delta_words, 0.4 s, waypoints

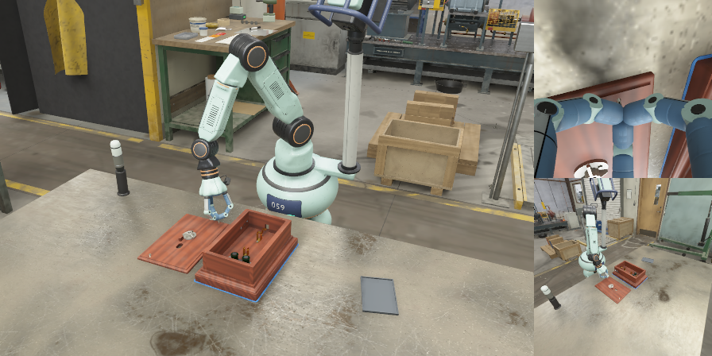R -154 881 1414, 18 94 -29, 48 -35 -81, 0, tips 0 -8 133, 7 4 132, -7 4 132. Base. Camera 907, 1 45 89, 100 -2 0

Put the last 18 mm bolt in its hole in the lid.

R right 1 down 1 tipaway 0t500505496i493496495m507496495
